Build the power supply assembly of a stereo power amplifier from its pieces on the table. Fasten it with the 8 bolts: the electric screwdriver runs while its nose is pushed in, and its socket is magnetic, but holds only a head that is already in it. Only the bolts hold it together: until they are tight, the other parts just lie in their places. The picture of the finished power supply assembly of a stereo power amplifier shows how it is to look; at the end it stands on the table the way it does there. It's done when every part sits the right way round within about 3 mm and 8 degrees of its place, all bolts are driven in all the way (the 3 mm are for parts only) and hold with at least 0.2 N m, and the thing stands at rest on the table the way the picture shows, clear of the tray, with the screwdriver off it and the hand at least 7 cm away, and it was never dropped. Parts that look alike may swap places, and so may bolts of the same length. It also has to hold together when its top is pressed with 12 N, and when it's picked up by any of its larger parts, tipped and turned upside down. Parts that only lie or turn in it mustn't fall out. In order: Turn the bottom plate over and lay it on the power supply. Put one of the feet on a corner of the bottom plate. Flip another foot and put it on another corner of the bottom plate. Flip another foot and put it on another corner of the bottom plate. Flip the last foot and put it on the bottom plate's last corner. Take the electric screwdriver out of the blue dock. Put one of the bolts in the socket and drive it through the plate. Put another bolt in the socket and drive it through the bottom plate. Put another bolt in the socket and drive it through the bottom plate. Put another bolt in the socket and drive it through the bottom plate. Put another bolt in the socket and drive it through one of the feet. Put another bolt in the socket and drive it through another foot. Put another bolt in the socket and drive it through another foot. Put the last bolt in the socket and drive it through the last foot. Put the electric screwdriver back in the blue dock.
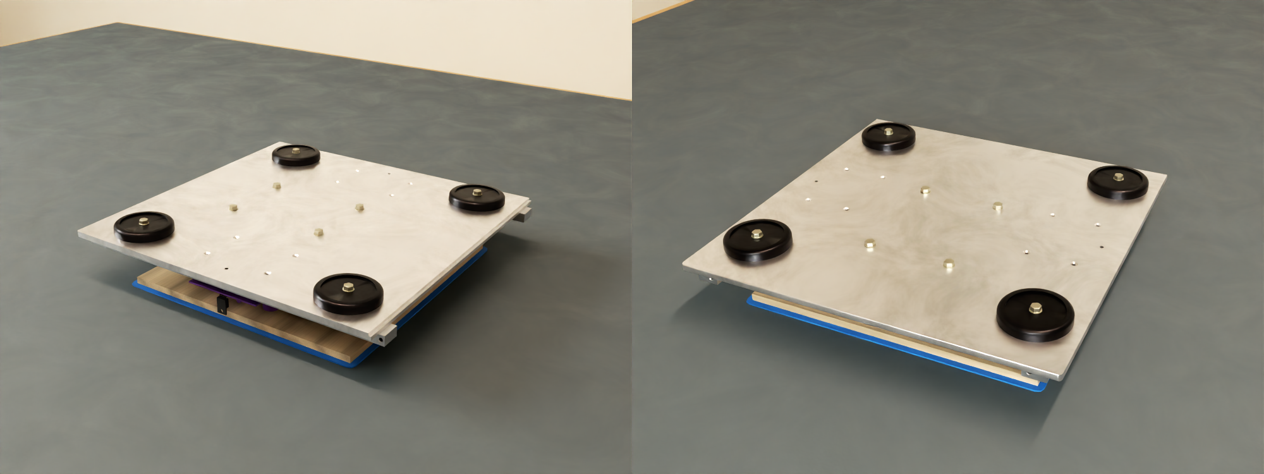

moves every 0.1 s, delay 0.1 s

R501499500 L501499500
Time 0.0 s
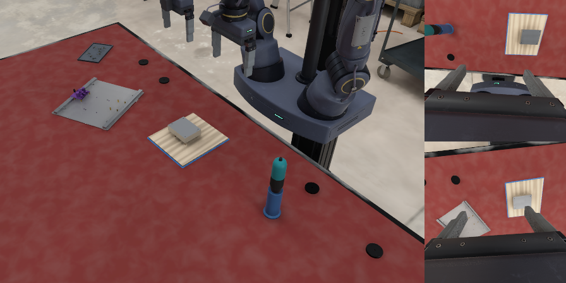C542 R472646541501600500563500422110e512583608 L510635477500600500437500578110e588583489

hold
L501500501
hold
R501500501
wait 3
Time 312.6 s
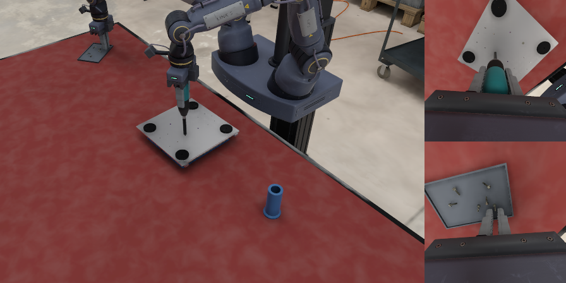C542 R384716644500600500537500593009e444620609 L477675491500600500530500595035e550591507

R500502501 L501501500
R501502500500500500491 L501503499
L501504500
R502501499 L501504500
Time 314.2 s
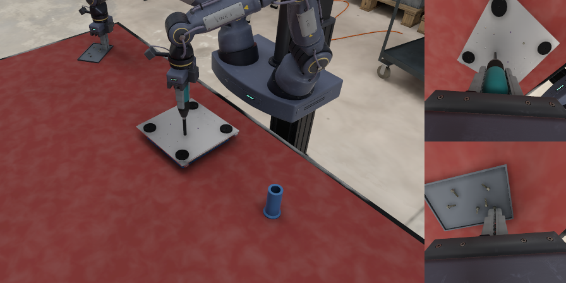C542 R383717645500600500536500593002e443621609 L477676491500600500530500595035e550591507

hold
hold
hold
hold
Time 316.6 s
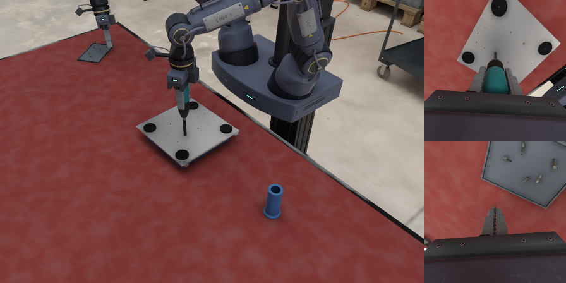C542 R393705627515594469480533592002e448612618 L477677491500600500530500595035e550591507

R520496470489485501500
R521495470489486502500
R521495470488486503500
R521495469488486503500 L501503501
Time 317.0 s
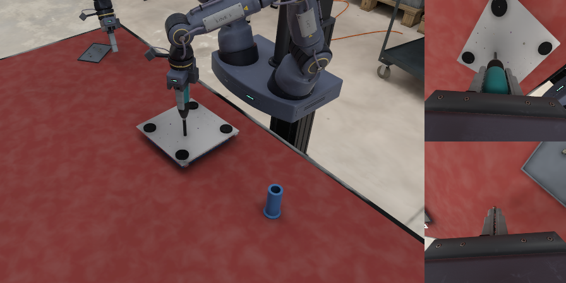C542 R402704614520588458460547578002e451608618 L477677491500600500530500595035e550592507

R521495469488487503500
R522495468487487504500
R521495469487487504500
R521495468487487504500 L501503501
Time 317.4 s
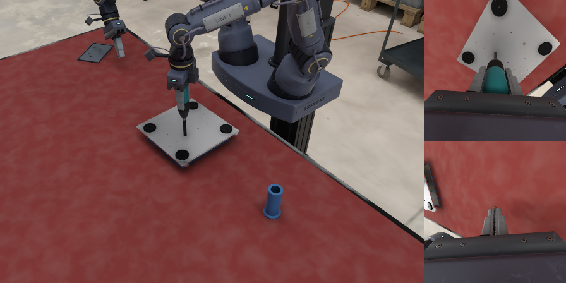C542 R411702600525580446442557558002e454604619 L477677491500600500529500596035e550592507

R521495468487488505500 L501504501
R521496467487488506500
R520496466487488506500
R520497466486489506500
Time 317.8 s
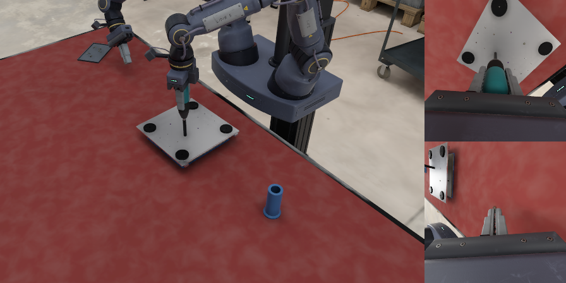C542 R419700586530571437429561535002e456602620 L477677491500600500530500596035e549592507

R520497466486489506500
R519497469486490507500
R519496470486490508500
R519495471486491508500
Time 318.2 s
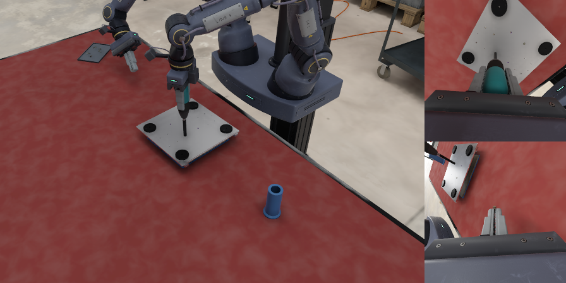C542 R428699572535560428419558509002e456603620 L477677491500600500530500595035e549592507

R519496470486492508500
R519497471485492508500
R519496473485492508500
R517495475485493508500
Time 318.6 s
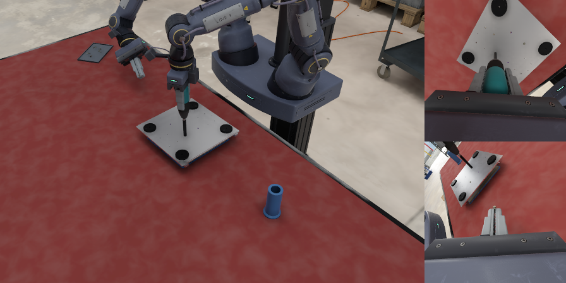C542 R436698558538548421413547486002e455604620 L477677491500600500530500595035e549592507

R516495478485493509500
R515496478485494509500
R514496480485495509500e492509495
R513496481485495510500
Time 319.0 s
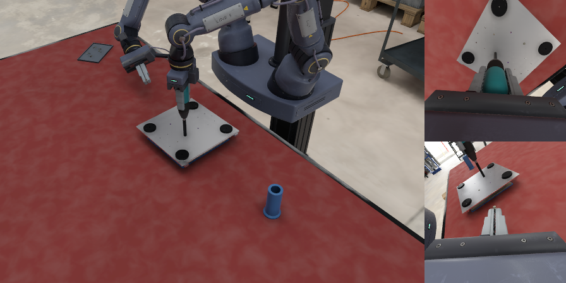C542 R442696549540535415410530469002e452607620 L477677491500600500530500595035e549592507

R511495483485495510500
R508496486486496509500
R506497490487497508500
R504497493490498506500
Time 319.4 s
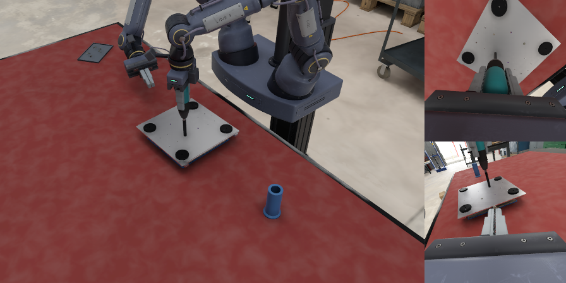C542 R446695542542522412409509459002e448612619 L477677491500600500530500595035e549592507

R504497494493498504500
R503498496497499502500
R502499499499500501500
R501499500
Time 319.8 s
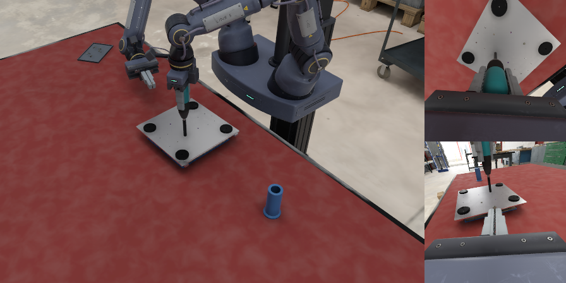C542 R447694539543516411410500457002e446615619 L477677491500600500530500595035e549592507

hold
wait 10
L501501500
L501498500
L501493500
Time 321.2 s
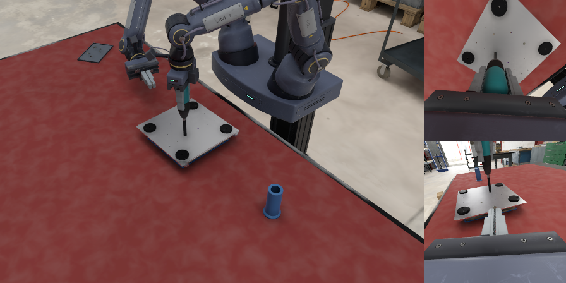C542 R447694539543516411410500457002e446615619 L477677491500600500530500595035e550592507

L500487503
L494477512
L487471522
L481471531
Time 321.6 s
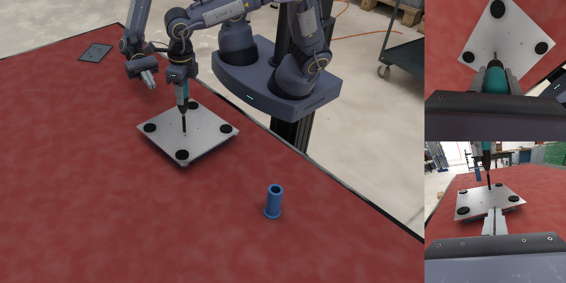C542 R447694539543516411410500457002e446615619 L476672493500600500530500595035e550591508

L479475537
L477478540
L476481541
L476484540
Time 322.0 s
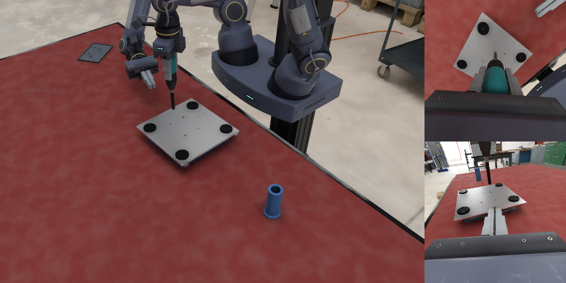C542 R447694539543516411410500457002e446615619 L466660509500600500530500595035e544591514

L476485542
L476487541
L475489541
L478495536
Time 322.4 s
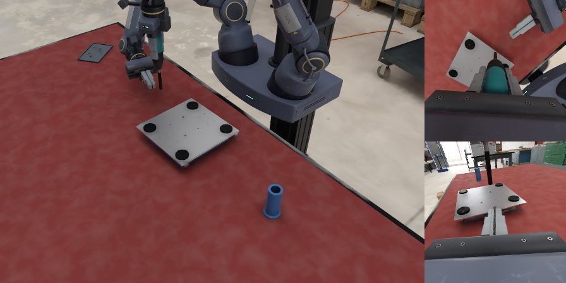C542 R447694539543516411410500457002e446615619 L455654527500600500530500595035e534593522

L482500530
L488504518
L494506509
L499504503
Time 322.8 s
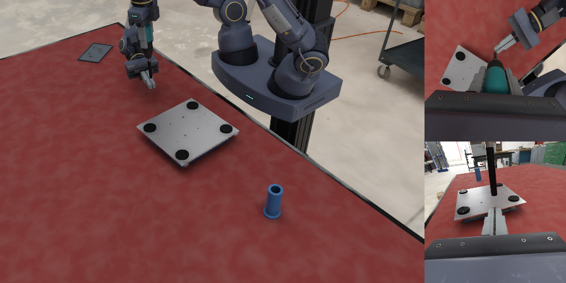C542 R447694540543516411410500457002e446615619 L447654539500600500530500595035e525598529

hold
hold
hold
hold
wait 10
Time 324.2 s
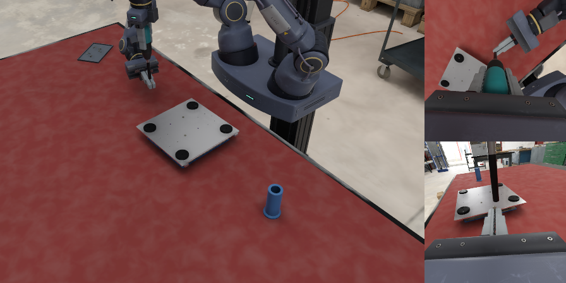C542 R447694539543516411410500457002e446615619 L446656540500600500530500595035e524599530

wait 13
L502499499
L503501499
L505503499
L505504499
L504504498
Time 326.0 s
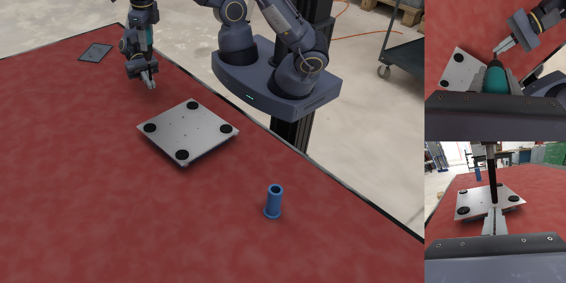C542 R447694539543516411410500457002e446615619 L447657540500600500530500595035e525598529

L502504499
L501503499
L502501500
L502500500500501500500
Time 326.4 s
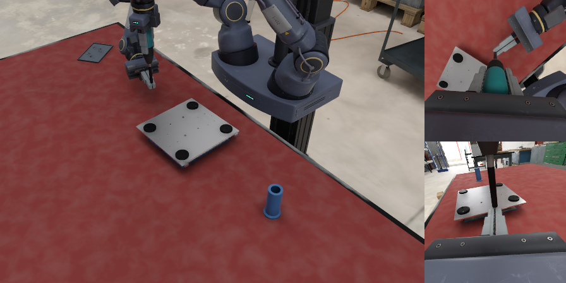C542 R447694540543516411410500457002e446615619 L447659540500600500530500595035e525598529

R502498500 L502500501500504500500
L502499501500507499500
L502499500500509500500
L501500499500509501500
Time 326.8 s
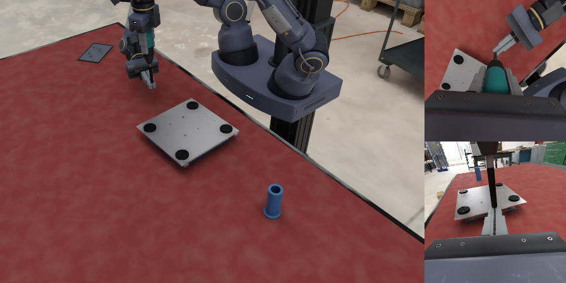C542 R447694540543516411410500457002e446615619 L447659540501600500537500593035e525598528

L501500499500509501500
R501498500 L501500499499511500500
L501499500499521500500
L501499500500531500500
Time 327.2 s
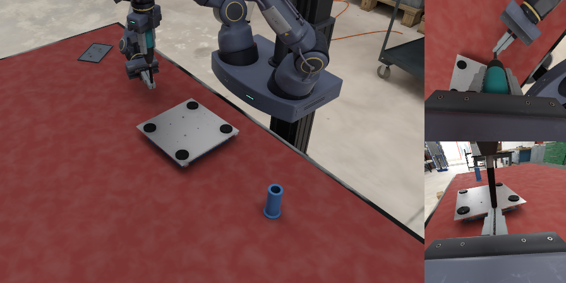C542 R447694539543516411410500457002e446615619 L447659540500600500552500585035e525598527

L501500500500537500500
L501500500500537501500
L501499500500537501500
L501498499500530500500
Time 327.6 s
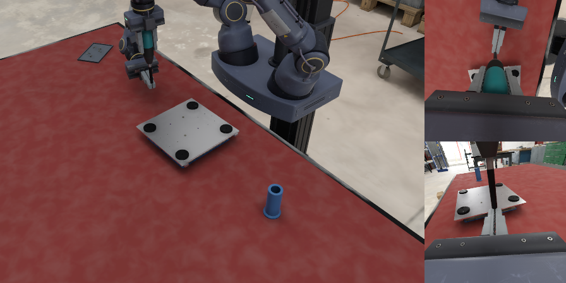C542 R447694540543516411410500457002e446615619 L447660540500600500589500546035e524600525

L502499499500502500500
L503499500500471501500
L503498501500456501500
L502498501500453500500
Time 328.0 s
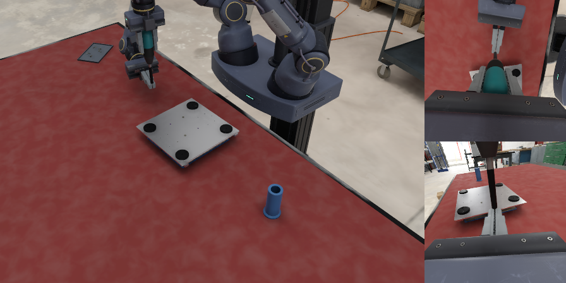C542 R447694539543516411410500457001e446615619 L447660540500600500583500555035e525599524

L501498501500454500500
L501498500500454500500
L501498500500453500500
L501499500500458500500
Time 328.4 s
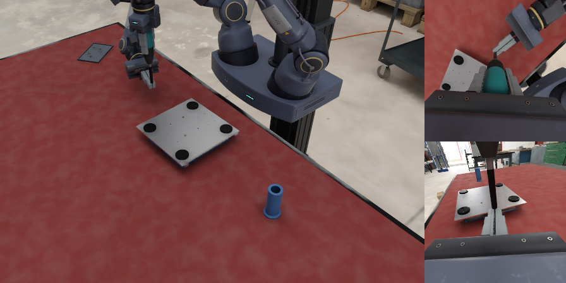C542 R447694540543516411410500457002e446615619 L447660540500600500527500596035e525598528

L501500500500474500500
hold
hold
L502499500500500501500
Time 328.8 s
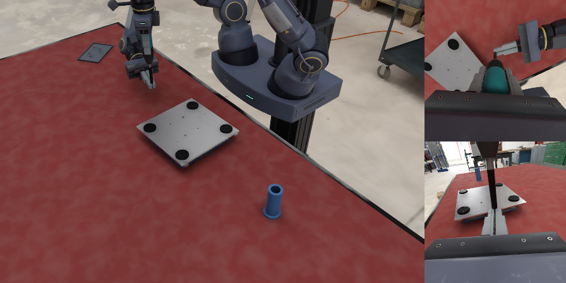C542 R447694540543516411410500457002e446615619 L447660540500600500496500600035e525598531

hold
hold
L501499500500500500500
hold
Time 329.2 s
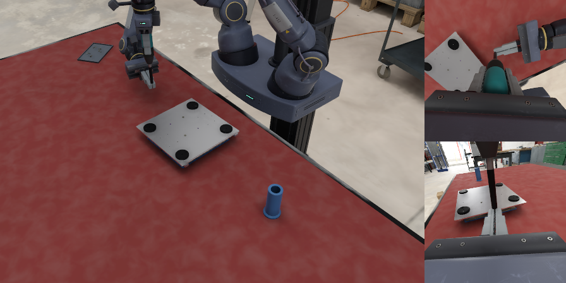C542 R447694540543516411410500457002e446615619 L447660540500600500496500600035e526597531

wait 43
R501499500500500500514
R501499500500500500510
hold
hold
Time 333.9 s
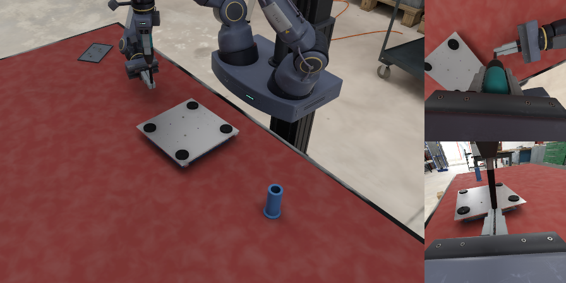C542 R447694540543516411410500457002e446615619 L447660540500600500496500600035e525597531

hold
hold
R500500502
R497501508
R495501511500500503500 L502497499
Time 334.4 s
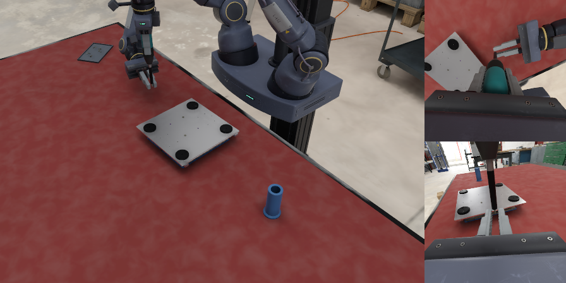C542 R447694540543516411410500457012e446615619 L447660540500600500496500600035e525597531

R496500508499498508500 L502496499
R498500505499497513500 L502495500
R498501506499497517500 L501495500
R498501508499496518500 L501494500
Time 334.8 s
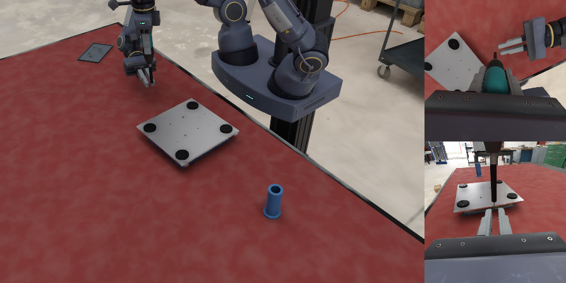C542 R445694543543520412411490455012e447614621 L447659540500600500496500600035e526597531

R496501509499495518500 L502494500
R495501510499495519500 L503495499
R495501511499495519500 L503495497
R494500512499494518500 L503496495
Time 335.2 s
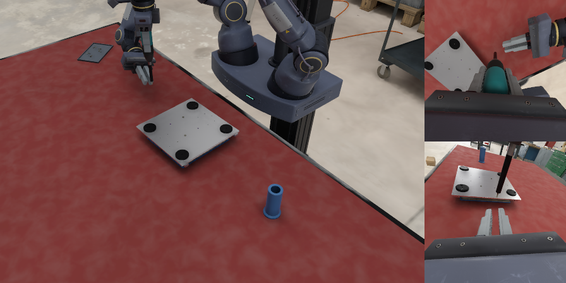C542 R443695547541530414421466450012e449610623 L447657540500600500496500600035e526597531

R493501513500494517500 L504496494
R492501514500493518500 L505497493
R493500514499493517500 L506497493
R491500515499492517500 L505498493
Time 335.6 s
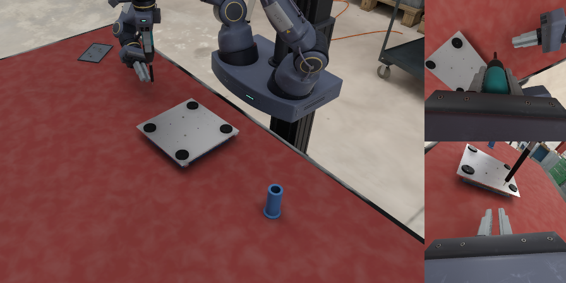C542 R439696553540540418438446443012e452607625 L449656537500600500496500600035e527596530

R490501515500492517500 L504498492
R489501516500492517500 L505498491
R489501517500491517500 L506498490
R490501517500491516500 L506499491
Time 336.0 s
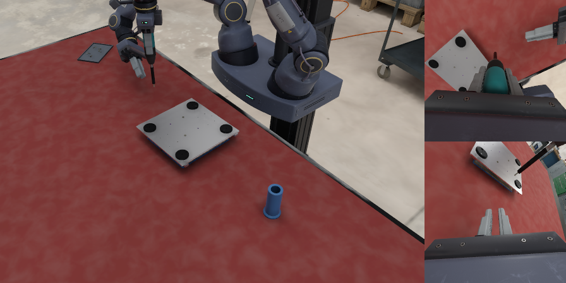C542 R435697560538550422461432438012e454604628 L450656534500600500496500600035e529595528

R489501518500490516500 L506500491
R489501518500490516500 L507500491
R488500518500490516500 L507499490
R488500517500489516500 L506499490
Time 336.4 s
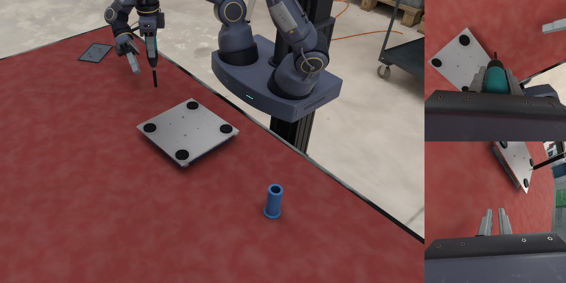C542 R429697568535558427488425435012e456603630 L452657530500600500496500600035e531594526

R488502518501489515500 L506501490
R488502518501489515500 L506501491
R487501519501488515500 L506500490
R486500520501488515500 L507500491
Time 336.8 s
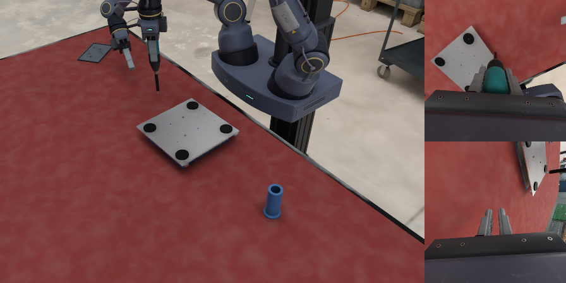C542 R423698576532567433517426435012e457603632 L454658526500600500496500600035e533594524

R487499521501488514500 L506501491
R488499521501487513500 L506501492
R486500521502487514500 L507502491
R486501521502487513500 L507502491
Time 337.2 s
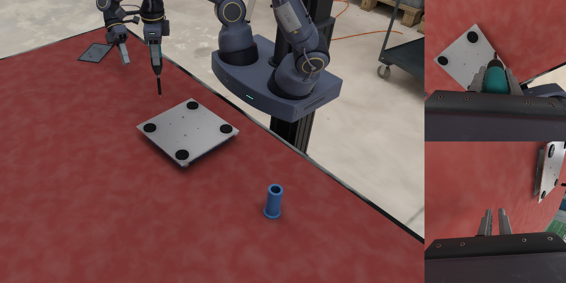C542 R417699585530574440545433440012e457603634 L456659522500600500496500600035e535593522

R485501522502486513500 L507502490
R486502522502486513500 L506502490
R487501522502486512500 L506502490
R488500521502486512500 L506502490
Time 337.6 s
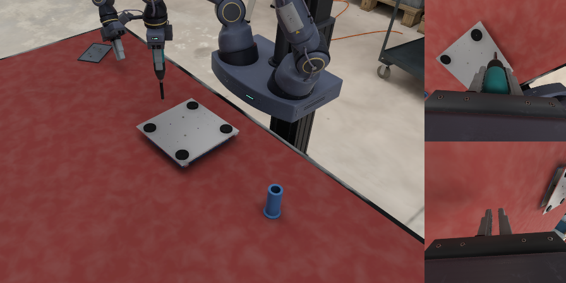C542 R410700595526581447568446450012e457604636 L459660518500600500496500600035e537592520

R488501521502485512500 L507503490
R487502521502485511500 L507503491
R487503521503485511500 L506502492
R487503520503485510500 L505502492
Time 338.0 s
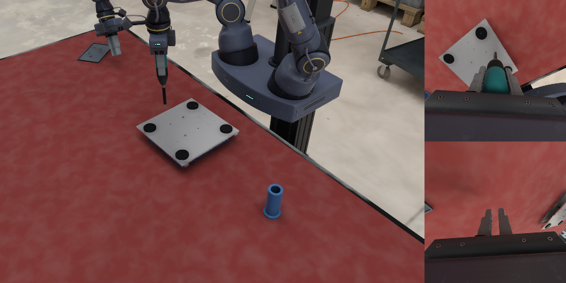C542 R404701604522587455586461467012e456605637 L461662513500600500496500600035e539592518

R488503519503485510500 L505502492
R488503518503484510500 L505503493
R487501518504484510500 L505503493
R487502518504484509500 L504504494
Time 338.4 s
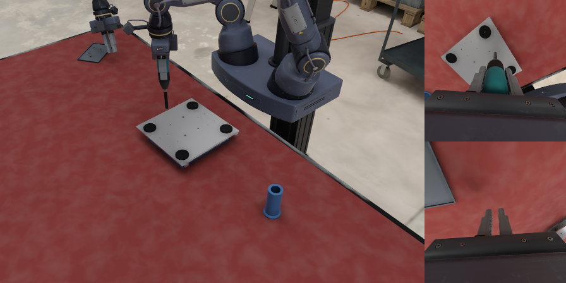C542 R398702613518591464596476487012e454607639 L462664510500600500496500600035e540592516

R488502516504484508500 L503504494
R490502516504484508500 L504504495
R491502516504484508500 L504504496
R491502515504483508500 L504504497
